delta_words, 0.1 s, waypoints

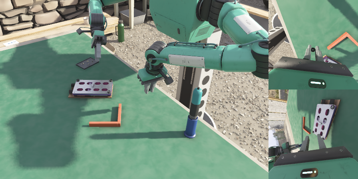R -180 619 1107, 6 61 -79, -32 76 57, 30. L 65 648 876, -10 97 22, -91 1 -42, 15. Base. Camera 1527, 0 59 80, 100 0 0

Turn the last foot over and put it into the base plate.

R right 35 up 8 near 63 tipnear 4 cw 11 tipright 19 L left 27 up 16 near 13 tipaway 20 ccw 10 tipright 3 close 5 B500501500
